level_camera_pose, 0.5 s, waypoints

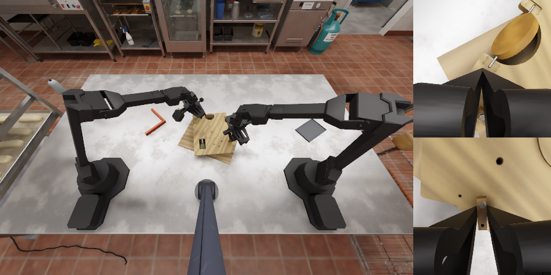R 129 604 337, -2 100 -2, -39 1 92, 8. L -39 603 497, 27 94 21, 61 0 -79, 0. Head 0 60. Camera 1412, 0 87 50, 100 0 0
R532651334498600498461501592008 L490651374527594521561500421000 E500500

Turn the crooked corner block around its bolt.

R532651334498600498462501592000
